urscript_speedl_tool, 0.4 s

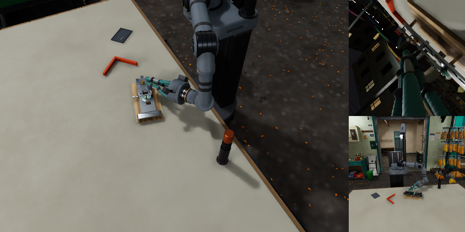R -133 944 887, -82 17 55, 14 99 -9, 9. Base. Camera 1025, -1 81 59, 100 2 0

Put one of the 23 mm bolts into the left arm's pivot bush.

speedl(in_tool([-0.001, 0.005, -0.008, 0.34, -0.01, 0.00]), a=5)
rq_move(255)
set_base([0.000, 0.000, 0.000])
